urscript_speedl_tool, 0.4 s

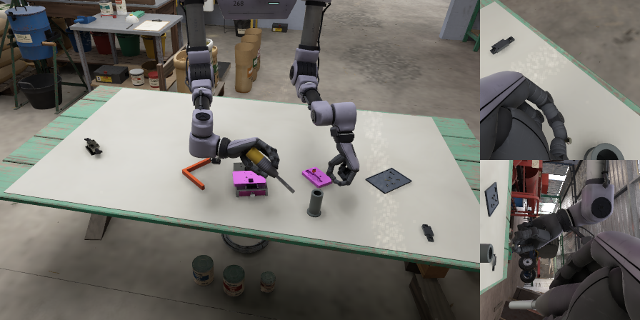R 97 625 836, 66 42 -62, 75 -40 53, 26, tips 15 25 124, 22 66 126, 5 66 125, -12 59 122, -31 61 109. L 314 710 883, -48 86 -14, -79 -36 50, 0, tips 15 -41 108, 21 -51 109, 5 -45 64, -12 -42 57, -28 -40 52. Base. Camera 827, 1 58 82, 100 -1 0

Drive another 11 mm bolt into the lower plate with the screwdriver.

speedl(in_tool([0.000, 0.000, 0.000, 0.00, 0.00, 0.00]), a=5) # right
rq_move(226) # right
set_thumb([0.000, 0.000, 0.000]) # right
set_index([0.000, 0.000, 0.000]) # right
set_middle([0.000, 0.000, 0.000]) # right
set_ring([0.000, 0.000, 0.000]) # right
set_little([0.000, 0.000, 0.000]) # right
speedl(in_tool([0.162, 0.076, 0.043, -0.17, 0.28, 1.00]), a=5) # left
rq_move(255) # left
set_thumb([0.000, 0.000, 0.000]) # left
set_index([0.000, 0.000, 0.000]) # left
set_middle([0.000, 0.000, 0.000]) # left
set_ring([0.000, 0.000, 0.000]) # left
set_little([0.000, 0.000, 0.000]) # left
set_base([0.000, 0.000, 0.000])
